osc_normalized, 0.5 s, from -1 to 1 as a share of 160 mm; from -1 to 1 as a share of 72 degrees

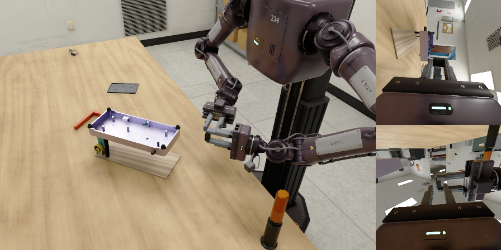R 372 92 188, 71 71 -1, -71 71 -1, 26. L 391 124 187, 71 -71 0, 0 0 100, 28. Base. Camera 758 764 782, -33 -73 -60, -91 41 0

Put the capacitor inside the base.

[0.115, 0.129, -0.011, 0.002, -0.001, 0.000, 0.47, 0.000, 0.000, 0.000, 0.000, 0.000, 0.000, 1.00, 0.000, 0.000, 0.000]
